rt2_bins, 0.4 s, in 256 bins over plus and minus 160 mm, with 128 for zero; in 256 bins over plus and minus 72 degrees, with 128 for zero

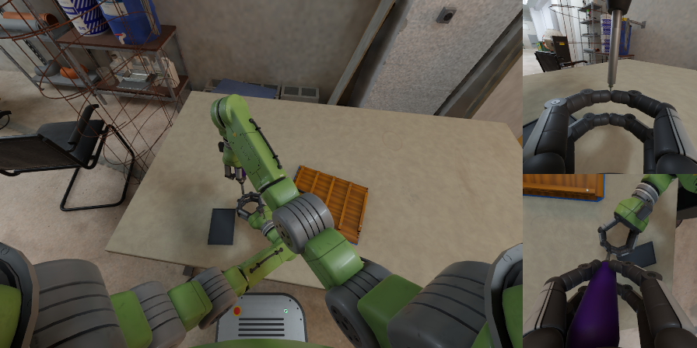R 511 74 983, -6 -1 -100, -95 32 5, 8, tips 19 -19 145, 18 6 145, -18 6 145, -18 -20 145. L 507 71 827, 80 60 -11, 60 -80 0, 0, tips 19 7 130, 18 -6 130, -18 -6 131, -18 5 131. Base. Head 0 56. Camera 105 0 1594, 56 0 -83, 0 -100 0

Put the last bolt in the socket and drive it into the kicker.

0 128 128 128 128 128 128 255 128 128 128 128 128 128 128 128 128 128 128 128 129 128 130 128 128 128 255 128 128 128 128 128 128 128 128 128 128 128 128 128 128 128 128 128
